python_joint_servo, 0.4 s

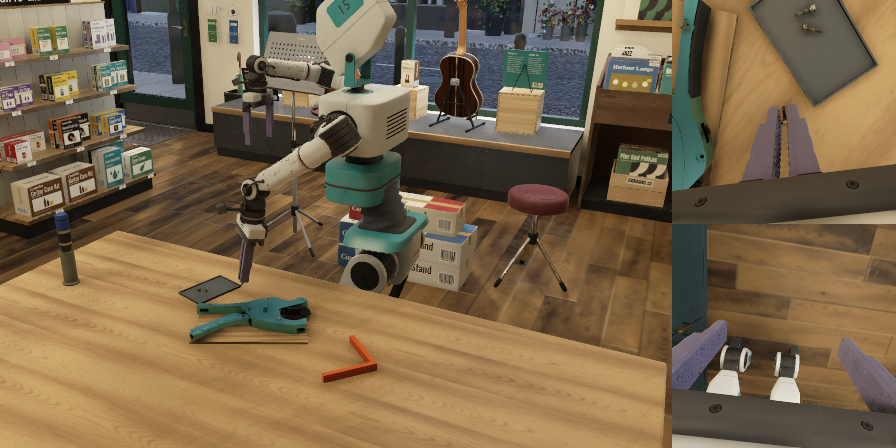R joints 103 19 -84 82 -79 101 -115, 485 -64 277, 0 0 -100, -1 -100 0, 128. L joints 65 129 -102 132 70 -50 -121, 165 528 52, 11 12 -99, 75 -66 0, 8. Torso joints 341. Base. Camera -783 1871 868, 41 -83 -37, -89 -45 1
right.servo_j([1.791, 0.325, -1.470, 1.426, -1.386, 1.768, -2.005])
right.gripper.move(0.128)
left.servo_j([1.126, 2.243, -1.776, 2.298, 1.223, -0.876, -2.115])
left.gripper.move(0.008)
torso.move(0.341)
base.move(0.000, 0.000, 0.000)

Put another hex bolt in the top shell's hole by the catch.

right.servo_j([1.794, 0.324, -1.468, 1.424, -1.383, 1.771, -2.006])
left.servo_j([1.132, 2.231, -1.718, 2.106, 1.657, -1.064, -2.156])
left.gripper.move(0.000)
torso.move(0.339)
